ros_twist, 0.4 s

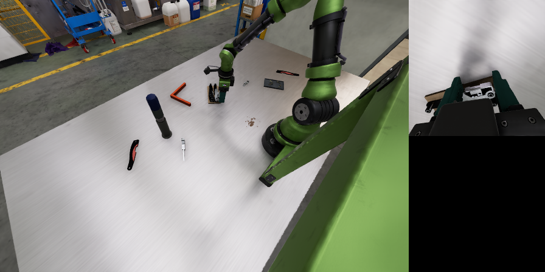R 373 -21 25, 0 1 -100, -63 77 1, 53. Camera 29 451 532, 38 -38 -84, -70 -71 0

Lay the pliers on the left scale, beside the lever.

twist: {linear: {x: 0.000, y: 0.000, z: 0.014}, angular: {x: 0.00, y: 0.00, z: 0.00}}
gripper: {position: 0.053}
